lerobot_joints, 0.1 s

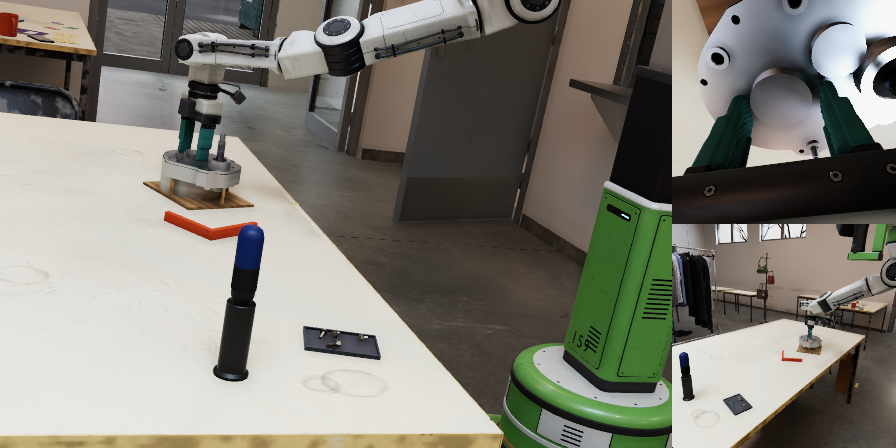R joints 10 62 63 37 -50 -81 -69, 872 -338 96, 4 1 -100, -43 90 -1, 58. Torso joints 511. Base. Camera 1245 1670 553, -33 -90 -27, -94 29 17
{"j1.pos": 10.4, "j2.pos": 61.5, "j3.pos": 62.8, "j4.pos": 37.1, "j5.pos": -50.3, "j6.pos": -81.1, "j7.pos": -69.0, "grip.pos": 62, "t1.pos": 511.3, "forward.pos": 0.0, "left.pos": 0.0, "turn_left.pos": 0.0}

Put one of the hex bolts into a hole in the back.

{"j1.pos": 10.2, "j2.pos": 61.6, "j3.pos": 62.9, "j4.pos": 37.7, "j5.pos": -50.4, "j6.pos": -81.4, "j7.pos": -69.2, "grip.pos": 62, "t1.pos": 511.3, "forward.pos": 0.0, "left.pos": 0.0, "turn_left.pos": 0.0}
